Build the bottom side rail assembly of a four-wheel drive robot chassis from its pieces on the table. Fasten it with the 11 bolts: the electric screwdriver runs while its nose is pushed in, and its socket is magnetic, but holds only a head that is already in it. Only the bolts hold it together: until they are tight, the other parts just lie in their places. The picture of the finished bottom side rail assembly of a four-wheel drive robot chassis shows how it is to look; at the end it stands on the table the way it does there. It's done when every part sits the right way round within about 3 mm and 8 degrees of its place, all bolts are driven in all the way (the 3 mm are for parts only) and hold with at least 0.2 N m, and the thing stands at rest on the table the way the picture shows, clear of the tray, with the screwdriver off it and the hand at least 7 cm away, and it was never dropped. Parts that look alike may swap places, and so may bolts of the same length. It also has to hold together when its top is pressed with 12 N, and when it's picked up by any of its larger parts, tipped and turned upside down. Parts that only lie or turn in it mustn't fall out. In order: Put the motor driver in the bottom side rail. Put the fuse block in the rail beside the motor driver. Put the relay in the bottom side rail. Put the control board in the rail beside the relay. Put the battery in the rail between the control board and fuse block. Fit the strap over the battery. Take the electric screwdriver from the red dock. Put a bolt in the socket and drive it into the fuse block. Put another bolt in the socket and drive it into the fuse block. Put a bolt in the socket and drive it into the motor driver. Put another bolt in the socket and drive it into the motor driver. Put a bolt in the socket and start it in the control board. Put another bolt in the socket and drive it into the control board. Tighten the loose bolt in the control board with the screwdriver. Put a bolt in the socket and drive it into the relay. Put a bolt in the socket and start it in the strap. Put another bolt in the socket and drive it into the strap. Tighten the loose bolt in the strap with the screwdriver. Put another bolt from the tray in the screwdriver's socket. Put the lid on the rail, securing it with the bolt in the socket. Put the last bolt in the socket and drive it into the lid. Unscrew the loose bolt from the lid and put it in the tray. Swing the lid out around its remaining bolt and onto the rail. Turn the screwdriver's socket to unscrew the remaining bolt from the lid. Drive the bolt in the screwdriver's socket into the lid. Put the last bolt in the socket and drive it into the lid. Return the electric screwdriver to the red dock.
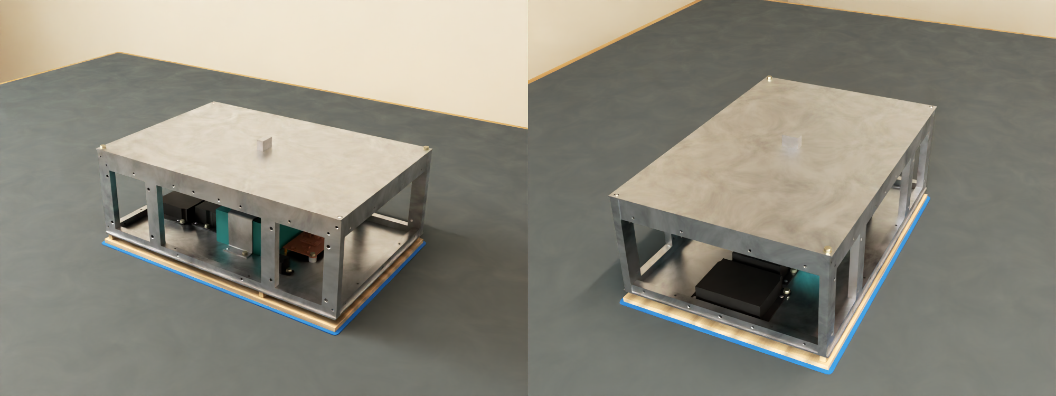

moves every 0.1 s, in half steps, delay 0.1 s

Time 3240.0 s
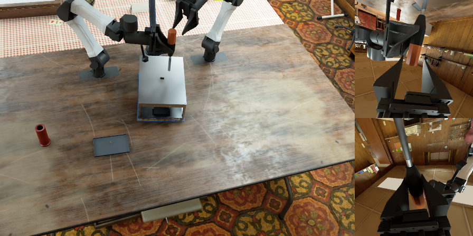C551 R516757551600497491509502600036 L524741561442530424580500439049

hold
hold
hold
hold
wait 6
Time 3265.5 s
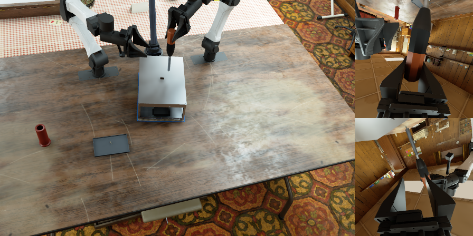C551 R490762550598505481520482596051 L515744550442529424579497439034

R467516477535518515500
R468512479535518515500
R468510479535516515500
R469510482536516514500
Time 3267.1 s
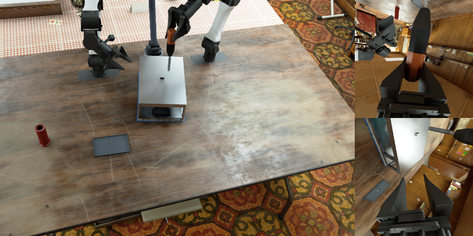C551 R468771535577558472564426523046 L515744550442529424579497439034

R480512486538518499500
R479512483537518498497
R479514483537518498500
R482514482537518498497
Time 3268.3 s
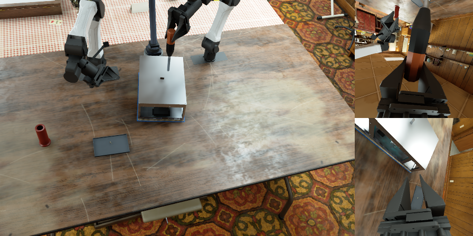C551 R458781524574567493554435447028 L514744550442528423580498440034

R484536483538520495500 L442462451485496530500
R485538486538518497497 L421468440480498535500
R486542488538518497500 L405474439477500537500
R489544490536518496497 L399484447473502536500
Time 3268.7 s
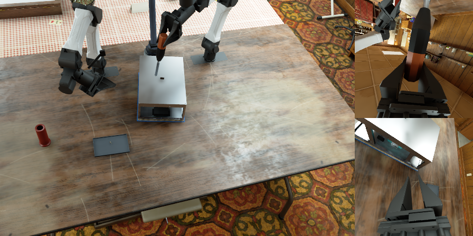C551 R455788522576565499545447428022 L506745542442520421581505441034

R492548494538518495500 L401494457469502536500
R495550497538518497497 L406502468469502536500
R497552501538518497500 L417504478470502537500
R500550504533516497497 L431504490474502534500
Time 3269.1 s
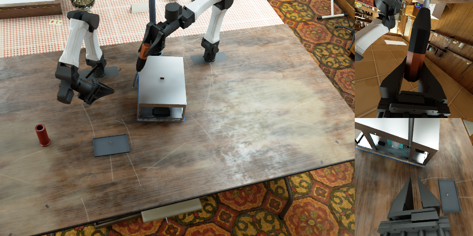C551 R454798520578562507533467411016 L485753533439500421579510439034

R501546507530512499500 L446500500477502533500
R499534506522510500497 L465492503481500529500
R497522505513506500500 L479480503486500524500
R498512504507504499500 L490466502487500521500
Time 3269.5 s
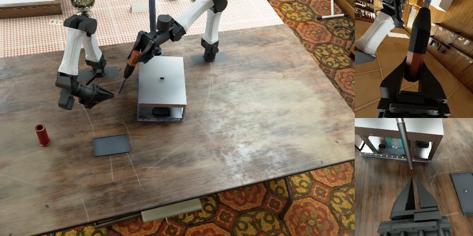C551 R454805521580559511526483405009 L476762532438489422577513437034

hold
L500454500
hold
hold
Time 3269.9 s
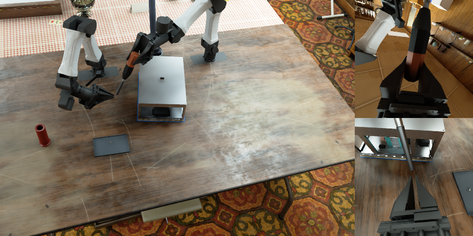C551 R453806522580559512525485404009 L475763532439488422577514437034

hold
hold
hold
hold
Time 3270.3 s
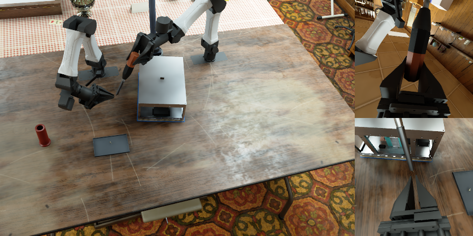C551 R453806522580559512525485404009 L475763532439488422577514437034

hold
hold
hold
hold
hold
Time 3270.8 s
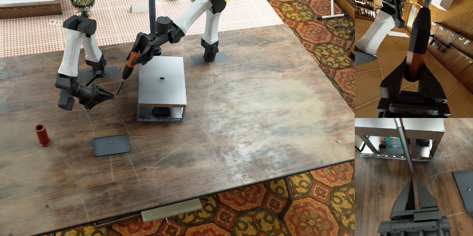C551 R453806522580559512525485404009 L475763532439488422577514437034

hold
hold
hold
hold
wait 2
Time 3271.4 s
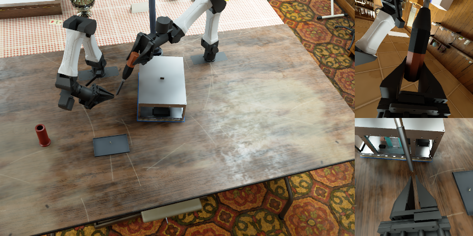C551 R453806522580558512525485404009 L475763532439488422577514437034

hold
hold
hold
hold
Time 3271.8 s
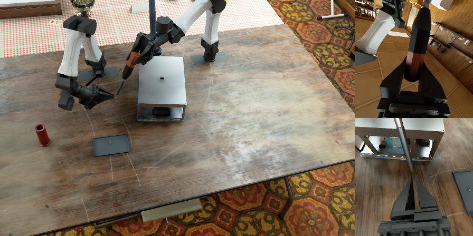C551 R453806522580558512525485404009 L475763532439488422577514437034

hold
hold
hold
hold
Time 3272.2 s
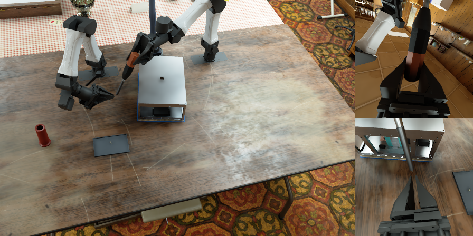C551 R453806522580558512525485404009 L475763532439488422577514437034

hold
hold
hold
hold
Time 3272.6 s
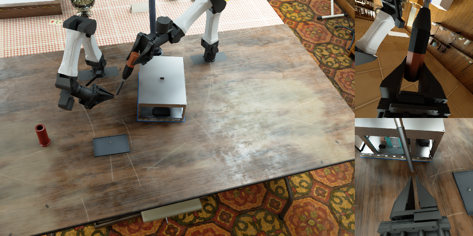C551 R453806522580558512525485404009 L475763532439488422577514437034

hold
hold
hold
hold
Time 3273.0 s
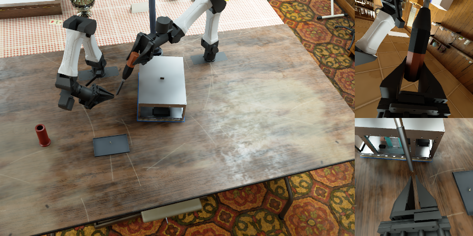C551 R453806522580558512525485404009 L475763532439488422577514437034

hold
hold
hold
hold
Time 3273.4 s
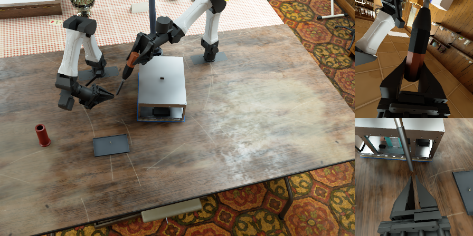C551 R453806522580558512525485404009 L475763532439488422577514437034

hold
hold
hold
hold
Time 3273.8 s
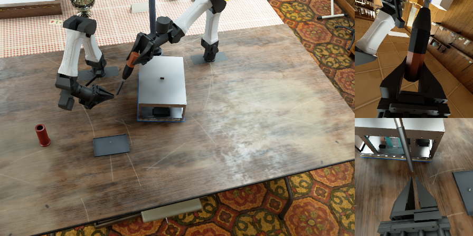C551 R453806522580558512525485404009 L475763532439488422577514437034

hold
hold
hold
hold
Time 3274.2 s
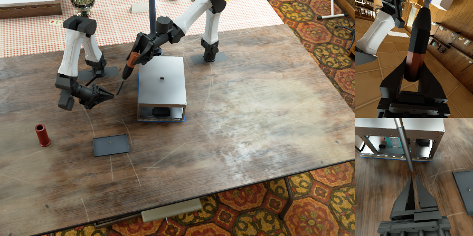C551 R453806522580558512525485404009 L475763532439488422577514437034

hold
hold
hold
hold
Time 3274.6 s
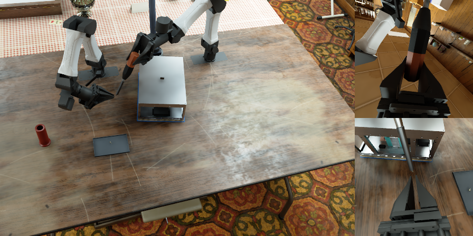C551 R453806522580558512525485404009 L475763532439488422577514437034

hold
hold
hold
hold
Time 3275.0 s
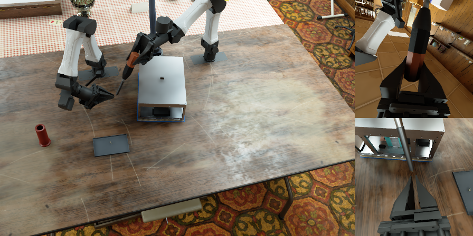C551 R453806522580558512525485404009 L475763532439488422577514437034

hold
hold
hold
hold
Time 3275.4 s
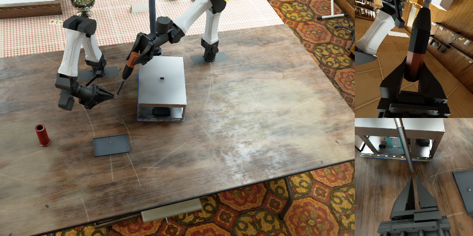C551 R453806522580558512525485404009 L475763532439488422577514437034

hold
hold
hold
hold
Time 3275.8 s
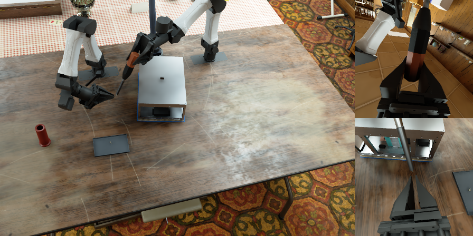C551 R453806522580558512525485404009 L475763532439488422577514437034

hold
hold
hold
hold
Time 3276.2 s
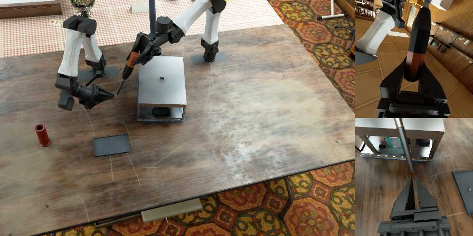C551 R453806522580558512525485404009 L475763532439488422577514437034

hold
hold
hold
hold
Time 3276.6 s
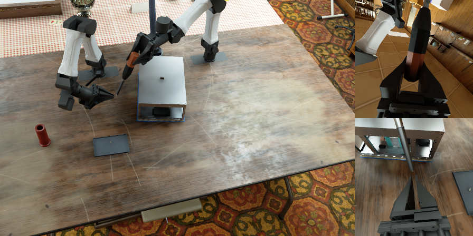C551 R453806522580558512525485404009 L475763532439488422577514437034

hold
hold
hold
hold
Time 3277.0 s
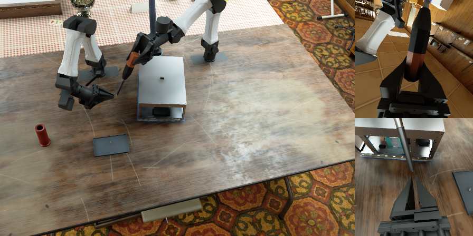C551 R453806522580558512525485404009 L475763532439488422577514437034

hold
hold
hold
hold
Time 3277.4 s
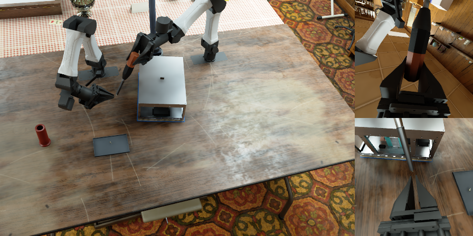C551 R453806522580558512525485404009 L475763532439488422577514437034

hold
hold
hold
hold
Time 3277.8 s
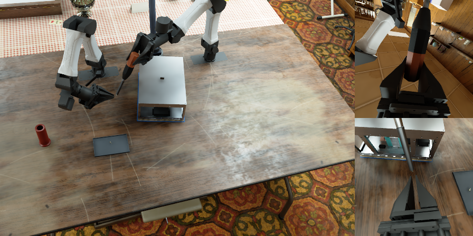C551 R453806522580558512525485404009 L475763532439488422577514437034

hold
hold
hold
hold
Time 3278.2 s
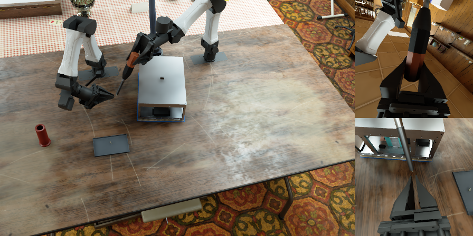C551 R453806522580558512525485404009 L475763532439488422577514437034

hold
hold
hold
hold
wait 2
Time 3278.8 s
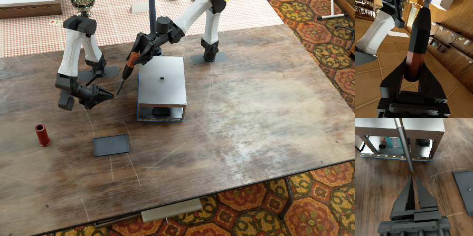C551 R453806522580558512525485404009 L475763532439488422577514437034

hold
hold
hold
hold
hold
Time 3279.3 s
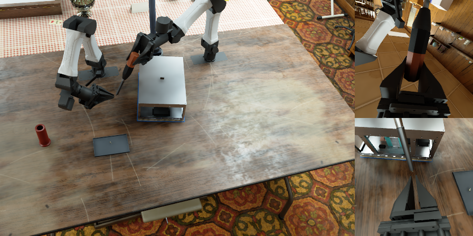C551 R453806522580558512525485404009 L475763532439488422577514437034

hold
hold
hold
hold
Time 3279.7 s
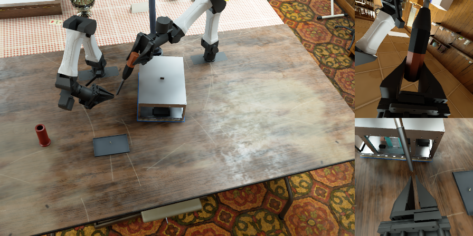C551 R453806522580558512525485404009 L475763532439488422577514437034

hold
hold
hold
hold
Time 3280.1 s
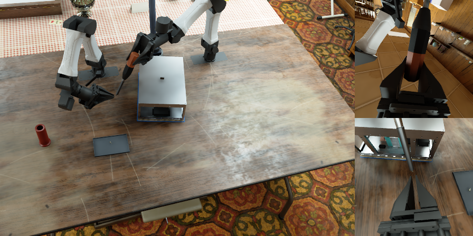C551 R453806522580558512525485404009 L475763532439488422577514437034

hold
hold
hold
hold
R503500499
